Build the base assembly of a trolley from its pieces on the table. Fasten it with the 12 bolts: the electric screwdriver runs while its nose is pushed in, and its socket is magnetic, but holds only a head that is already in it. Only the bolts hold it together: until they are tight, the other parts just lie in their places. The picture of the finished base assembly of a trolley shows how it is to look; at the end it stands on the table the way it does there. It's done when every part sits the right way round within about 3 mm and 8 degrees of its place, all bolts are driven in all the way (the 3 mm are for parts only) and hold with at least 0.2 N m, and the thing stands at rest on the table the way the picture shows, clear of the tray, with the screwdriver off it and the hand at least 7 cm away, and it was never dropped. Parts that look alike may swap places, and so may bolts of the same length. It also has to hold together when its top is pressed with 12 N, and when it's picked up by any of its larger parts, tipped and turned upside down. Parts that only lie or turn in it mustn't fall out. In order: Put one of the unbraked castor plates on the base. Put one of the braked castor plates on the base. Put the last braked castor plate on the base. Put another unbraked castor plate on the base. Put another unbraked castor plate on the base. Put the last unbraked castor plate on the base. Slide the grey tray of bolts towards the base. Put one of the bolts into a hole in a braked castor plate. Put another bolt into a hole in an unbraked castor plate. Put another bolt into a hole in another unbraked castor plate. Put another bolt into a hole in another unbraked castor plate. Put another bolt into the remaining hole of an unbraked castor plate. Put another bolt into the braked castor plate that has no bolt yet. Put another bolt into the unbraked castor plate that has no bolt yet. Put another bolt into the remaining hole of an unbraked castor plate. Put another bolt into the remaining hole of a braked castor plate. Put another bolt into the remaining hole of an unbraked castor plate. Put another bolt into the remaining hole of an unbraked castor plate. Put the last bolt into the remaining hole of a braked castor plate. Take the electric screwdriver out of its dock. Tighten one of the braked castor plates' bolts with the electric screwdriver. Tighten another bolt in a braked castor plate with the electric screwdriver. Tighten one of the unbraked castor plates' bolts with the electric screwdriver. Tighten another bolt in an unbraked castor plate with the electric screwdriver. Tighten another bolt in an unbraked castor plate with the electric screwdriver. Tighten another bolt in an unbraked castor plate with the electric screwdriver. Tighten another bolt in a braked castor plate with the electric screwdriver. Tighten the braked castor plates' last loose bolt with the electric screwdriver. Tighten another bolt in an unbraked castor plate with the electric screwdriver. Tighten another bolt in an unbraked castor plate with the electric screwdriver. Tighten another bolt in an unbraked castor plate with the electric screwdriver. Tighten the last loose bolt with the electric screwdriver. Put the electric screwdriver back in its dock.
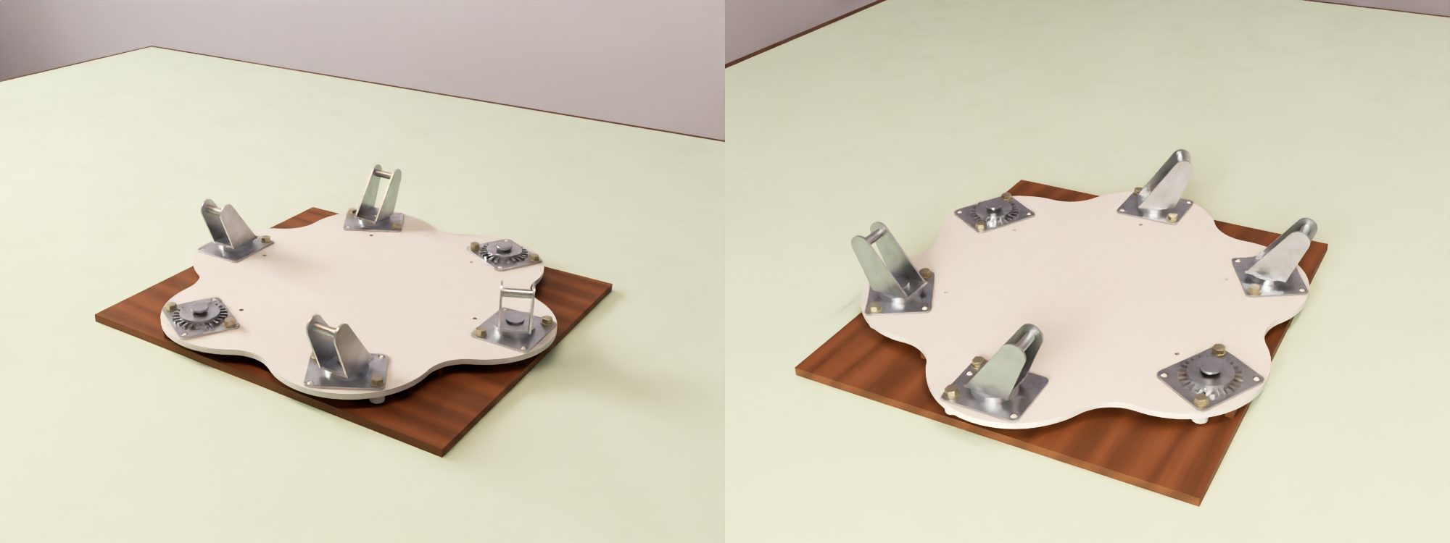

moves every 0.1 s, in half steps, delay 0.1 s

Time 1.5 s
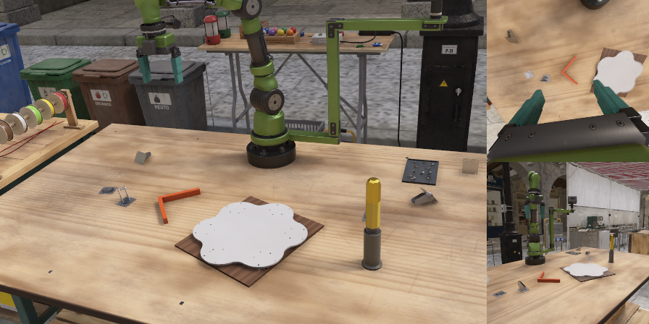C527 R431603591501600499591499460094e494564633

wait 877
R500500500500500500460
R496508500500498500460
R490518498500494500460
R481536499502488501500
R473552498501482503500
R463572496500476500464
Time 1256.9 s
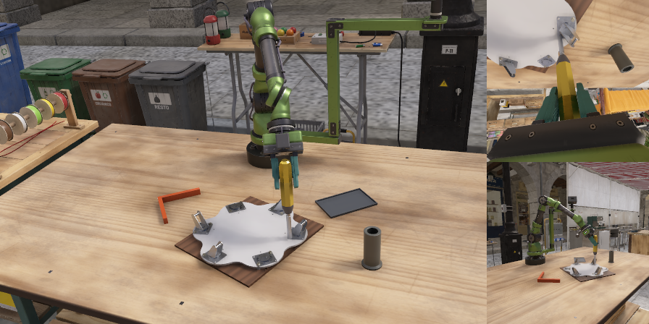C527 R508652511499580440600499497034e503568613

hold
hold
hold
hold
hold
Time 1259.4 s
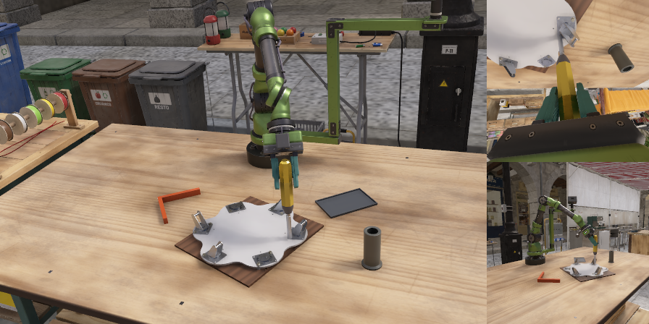C527 R508652511499580440600499497034e503568613

hold
hold
hold
hold
hold
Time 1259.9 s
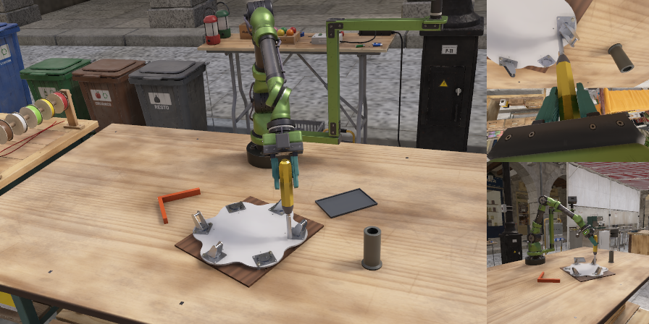C527 R508652511499580440600499497034e503568613

hold
hold
hold
hold
hold
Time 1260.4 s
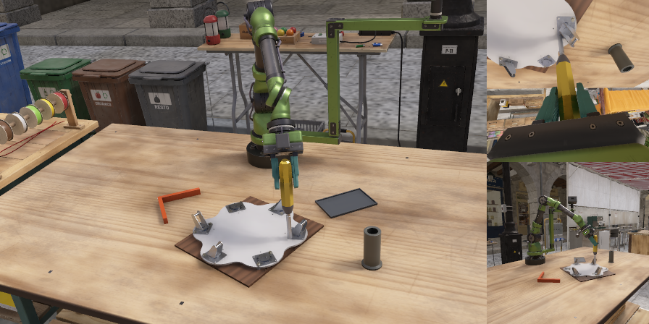C527 R508652511499580440600499497034e503568613

hold
hold
hold
hold
hold
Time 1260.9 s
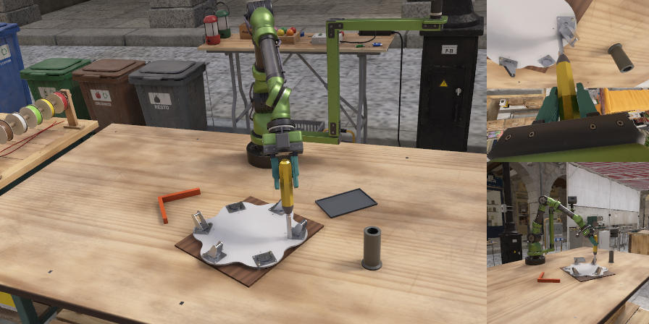C527 R508652511499580440600499497034e503568613

hold
hold
hold
hold
hold
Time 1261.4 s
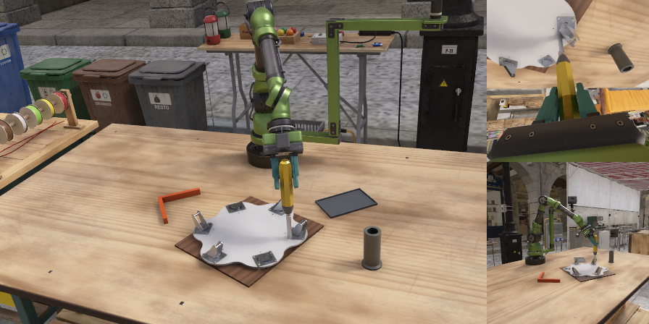C527 R508652511499580440600499497034e503568613

hold
hold
hold
hold
hold
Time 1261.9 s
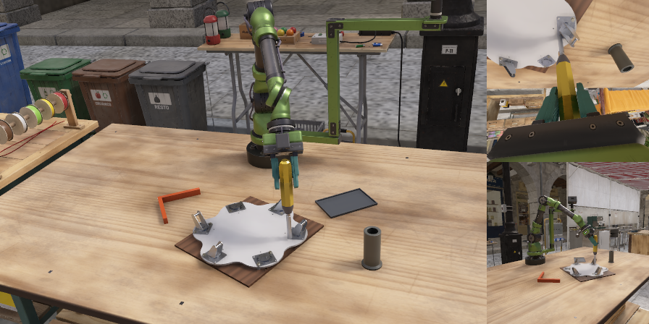C527 R508652511499580440600499497034e503568613

hold
hold
hold
hold
hold
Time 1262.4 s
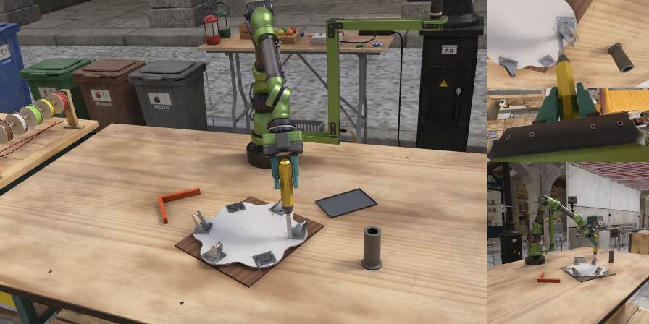C527 R508652511499580440600499497034e503568613

hold
hold
hold
hold
hold
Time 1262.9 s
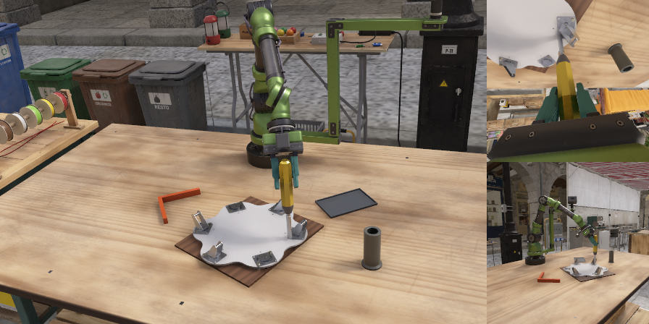C527 R508652511499580440600499497034e503568613

hold
hold
hold
hold
hold
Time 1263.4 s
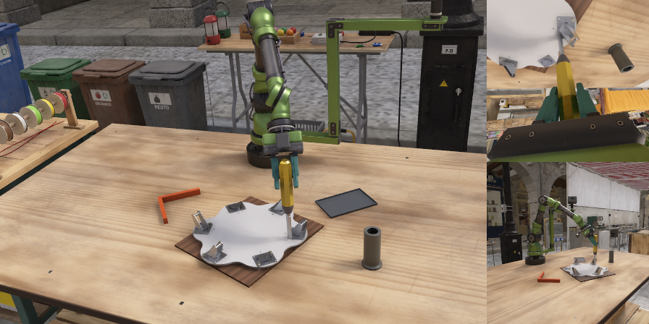C527 R508652511499580440600499497034e503568613

hold
hold
hold
hold
hold
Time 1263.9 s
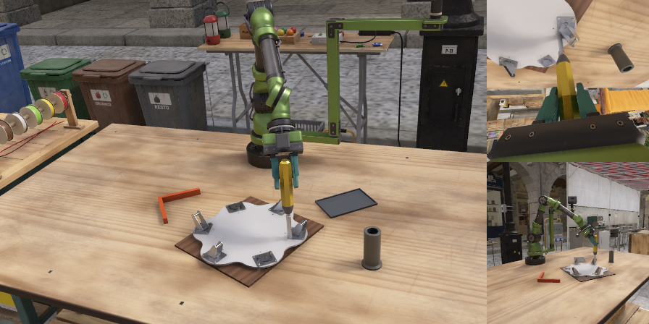C527 R508652511499580440600499497034e503568613

hold
hold
hold
hold
hold
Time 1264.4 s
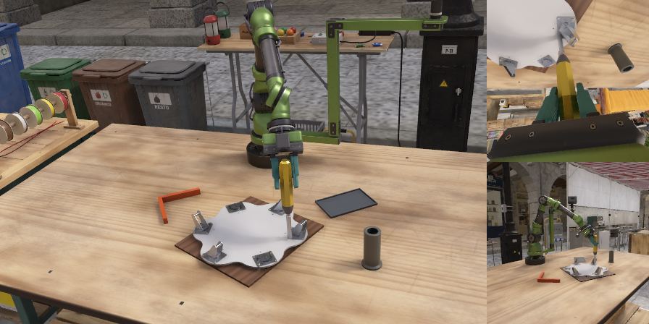C527 R508652511499580440600499497034e503568613

hold
hold
hold
hold
hold
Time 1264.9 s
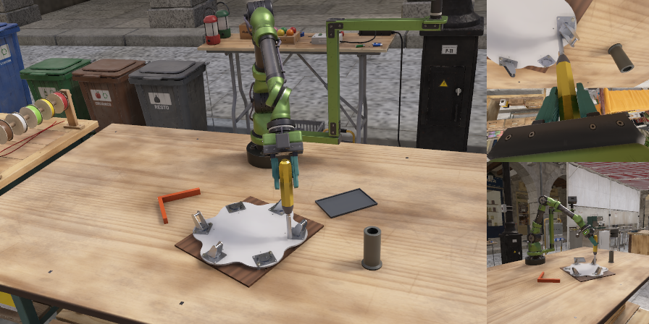C527 R508652511499580440600499497034e503568613

hold
hold
hold
hold
hold
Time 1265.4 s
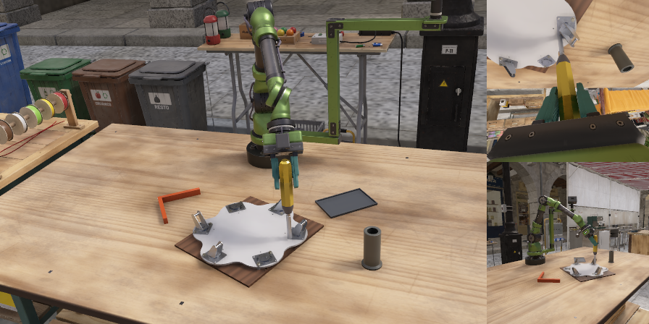C527 R508652511499580440600499497034e503568613

hold
hold
hold
hold
hold
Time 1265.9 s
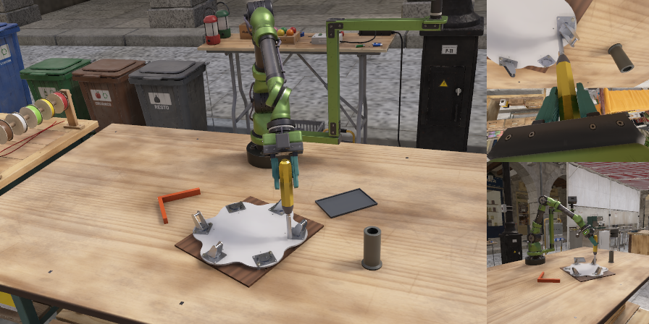C527 R508652511499580440600499497034e503568613

hold
hold
hold
hold
hold
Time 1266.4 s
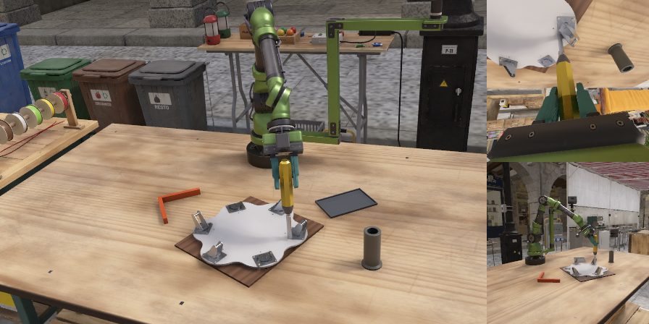C527 R508652511499580440600499497034e503568613

hold
hold
hold
hold
hold
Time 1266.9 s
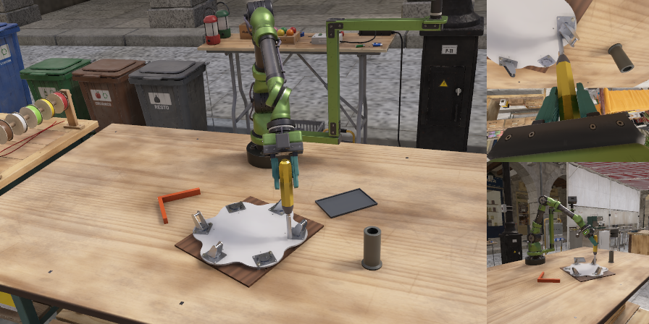C527 R508652511499580440600499497034e503568613

hold
hold
hold
hold
hold
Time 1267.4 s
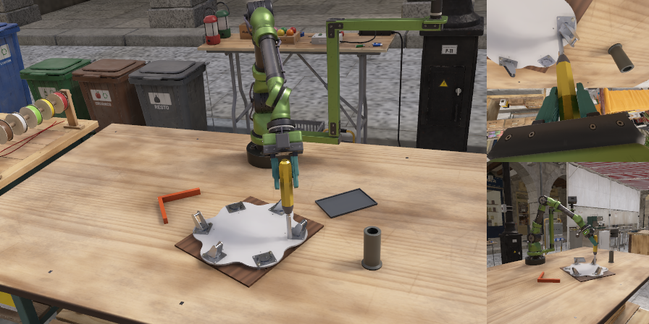C527 R508652511499580440600499497034e503568613

hold
hold
hold
hold
hold
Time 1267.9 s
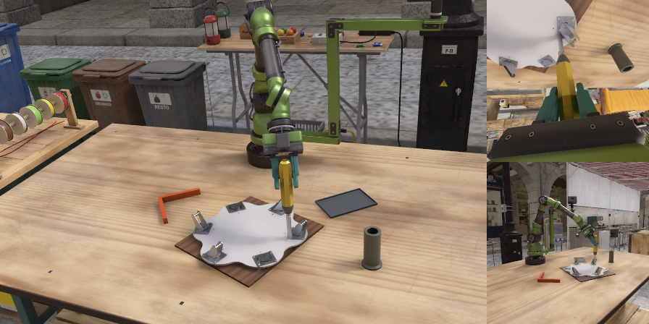C527 R508652511499580440600499497034e503568613

hold
hold
hold
hold
hold
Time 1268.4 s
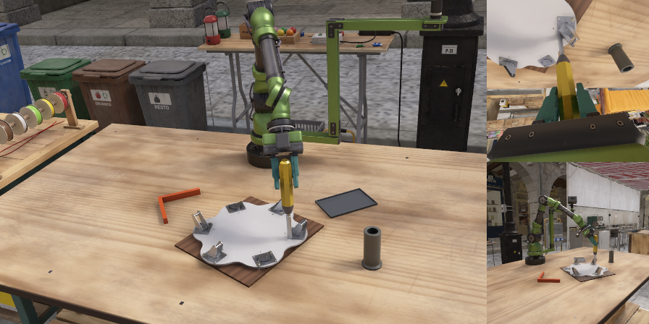C527 R508652511499580440600499497034e503568613

hold
hold
hold
hold
hold
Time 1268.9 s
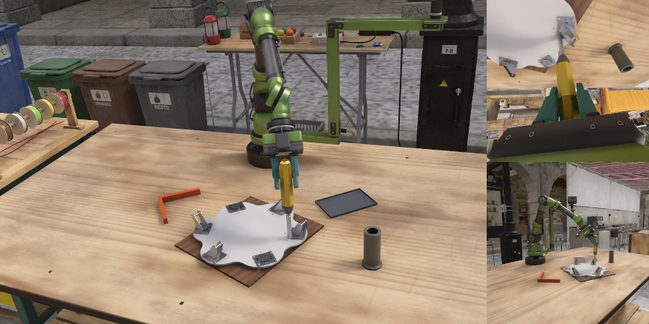C527 R508652511499580440600499497034e503568613

hold
hold
hold
hold
hold
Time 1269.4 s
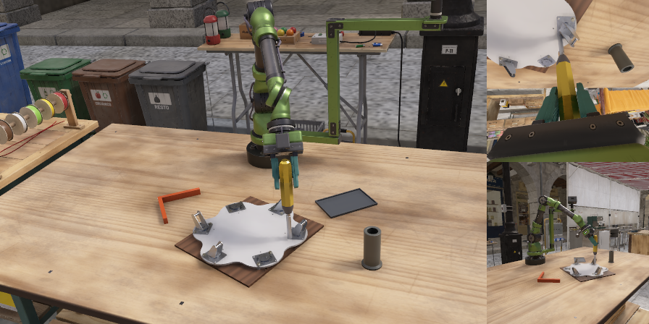C527 R508652511499580440600499497034e503568613

hold
hold
hold
hold
hold
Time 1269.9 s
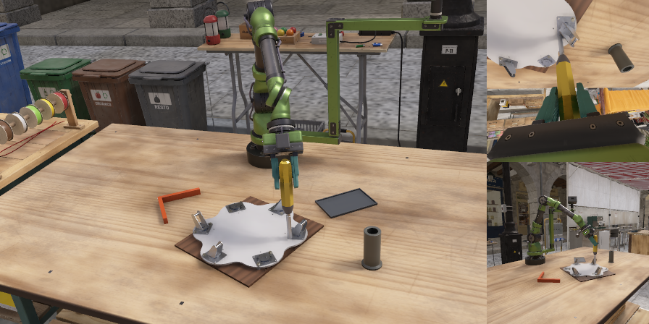C527 R508652511499580440600499497034e503568613

hold
hold
hold
hold
hold
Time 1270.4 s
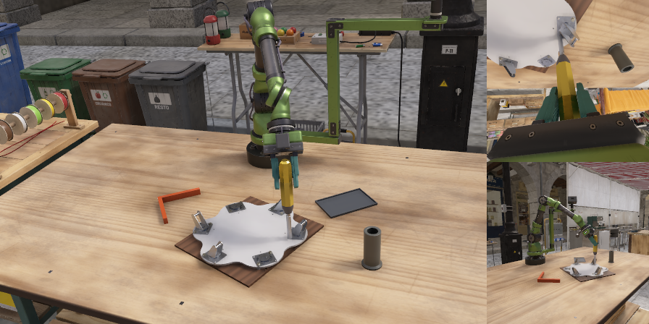C527 R508652511499580440600499497034e503568613

hold
hold
hold
hold
hold
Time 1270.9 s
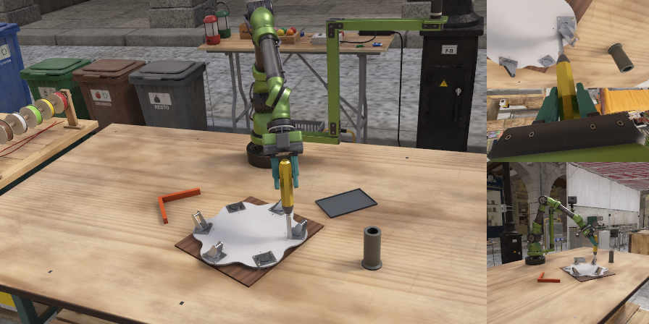C527 R508652511499580440600499497034e503568613

hold
hold
hold
hold
hold
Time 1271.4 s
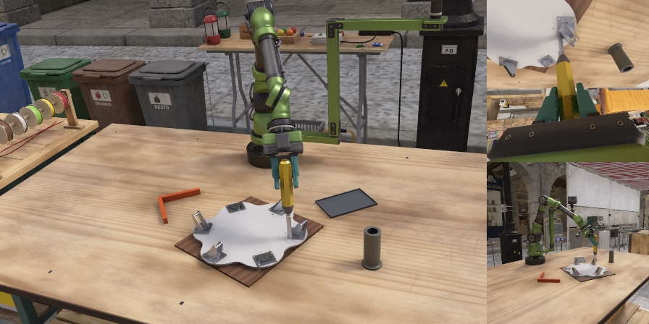C527 R508652511499580440600499497034e503568613

hold
hold
hold
hold
hold
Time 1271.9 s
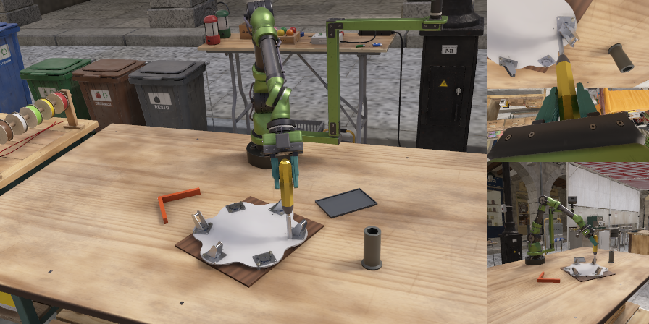C527 R508652511499580440600499497034e503568613

hold
hold
hold
hold
hold
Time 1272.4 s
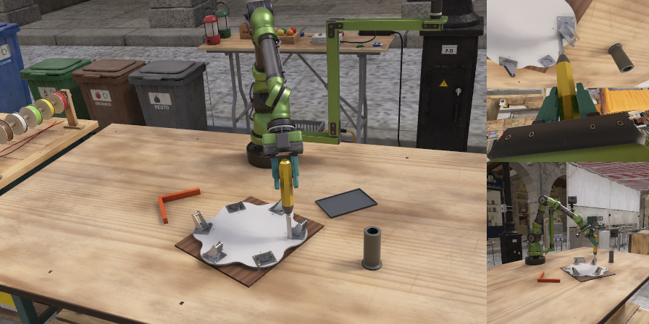C527 R508652511499580440600499497034e503568613

hold
hold
hold
hold
hold
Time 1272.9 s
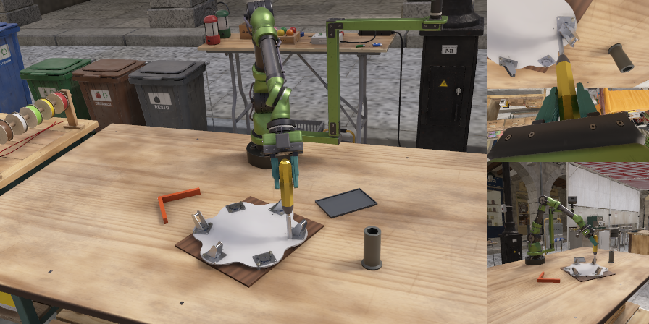C527 R508652511499580440600499497034e503568613

hold
hold
hold
hold
hold
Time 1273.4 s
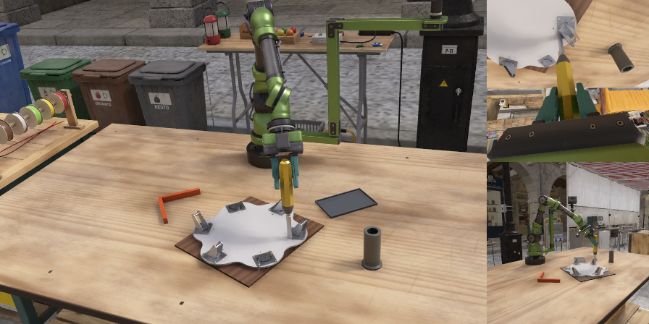C527 R508652511499580440600499497034e503568613

hold
hold
hold
hold
hold
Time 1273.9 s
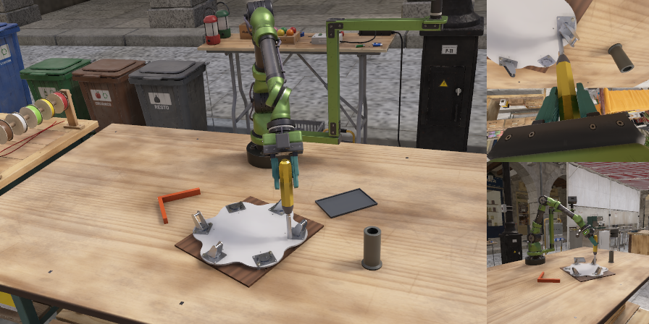C527 R508652511499580440600499497034e503568613

hold
hold
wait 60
R497506501
R497498501
R498488499
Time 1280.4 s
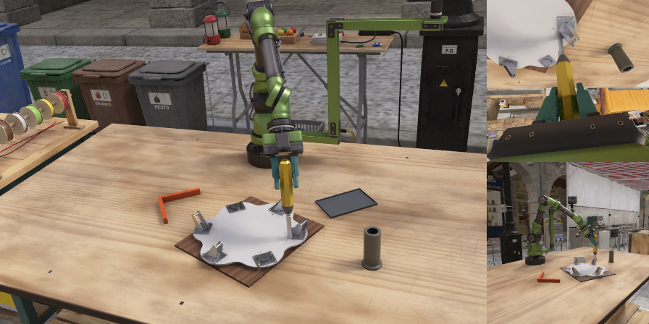C527 R508651511499580440600499497034e503568614

R498472499
R501450498
R509438495
R520436488
R536438480498496499500
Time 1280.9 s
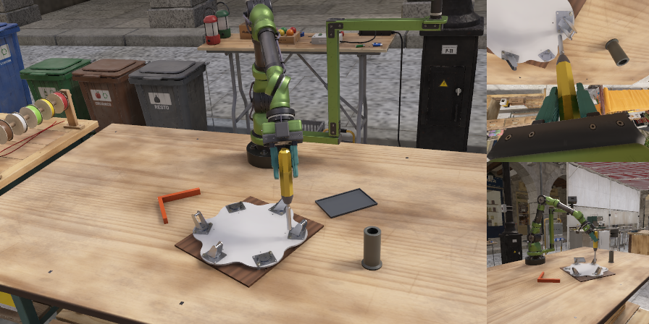C527 R509641510499580440600499497034e503567617

R554450472
R568464464500496500500
R581472457500494500500
R587478453498494499500
R588480451498494499500
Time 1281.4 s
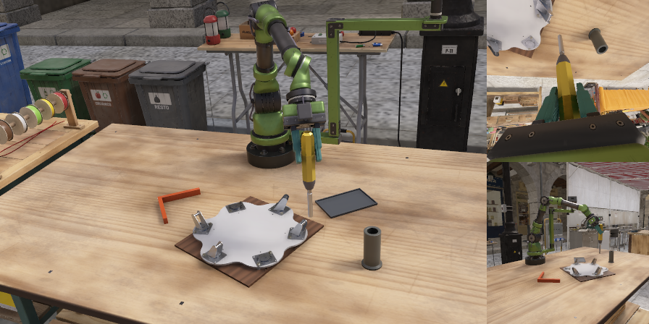C527 R527630501502580440600499501034e508570608

R584482449
R581484452498496499500
R577488457498494499500
R566498463498494499500
R550508472
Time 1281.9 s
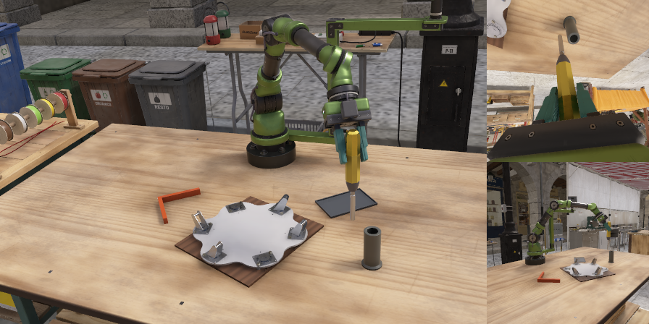C527 R548627489505580440600499506034e517580594

R533514481498498499500
R519514490
R506510496
R501504498
hold
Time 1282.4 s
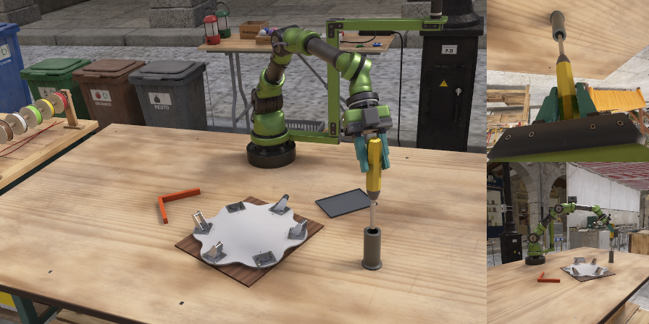C527 R555631485506580440600498507034e520583591

hold
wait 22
R500502500
R498506499
R499520497
R499534497
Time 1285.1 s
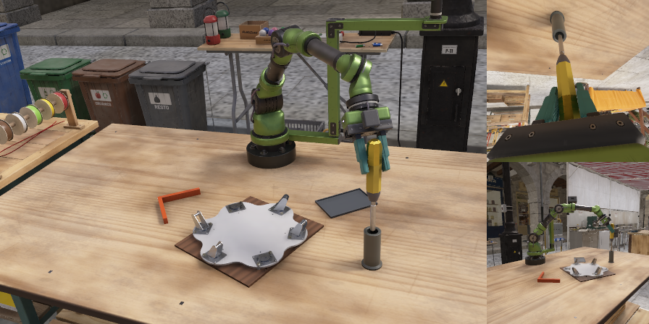C527 R555632485506579440600498507034e520583590

R501550498
R499558497
R500560500
R499556502
R501546503
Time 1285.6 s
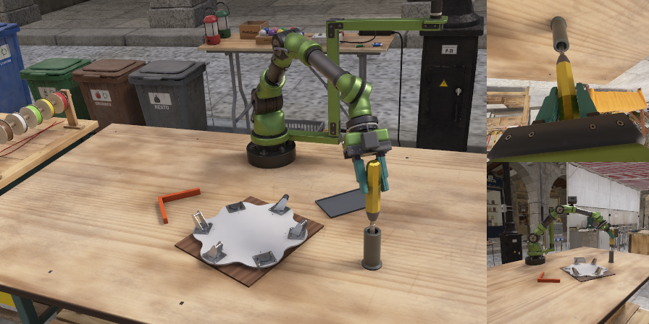C527 R554646484506579440600498507034e521585588

R501534503
R502520501
R500514500
R500510500
R500508500
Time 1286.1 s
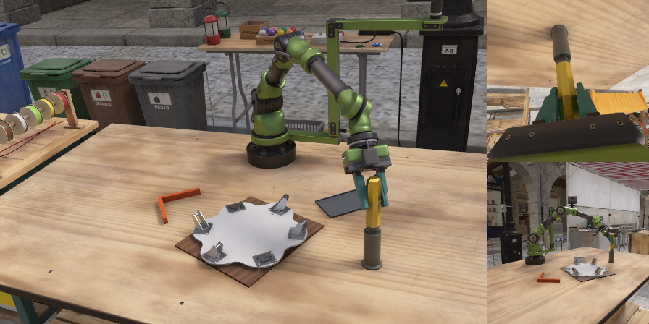C527 R555654484506580440600498507034e521586587

hold
hold
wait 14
R501504498500498500515
R499504497500498500514
hold
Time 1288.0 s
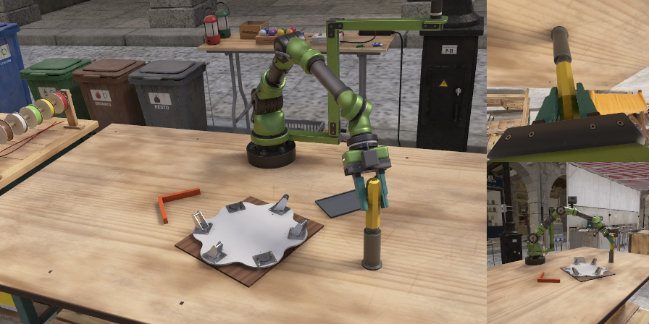C527 R555654484506580440600498508035e521587587

R499504497
hold
R500492500
R500482500
R500464500
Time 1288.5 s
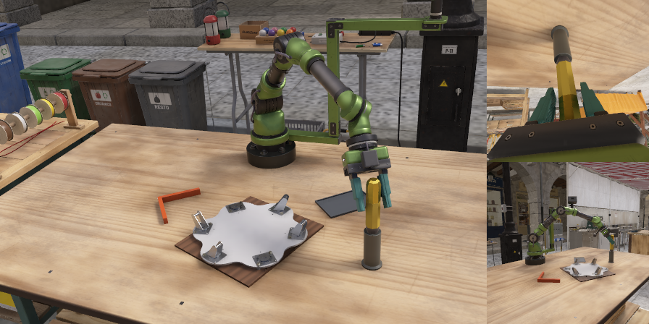C527 R555653484506580440600498508048e521586587

R497448501
R497430501
R499420502500502500500
R500422500
R500432500
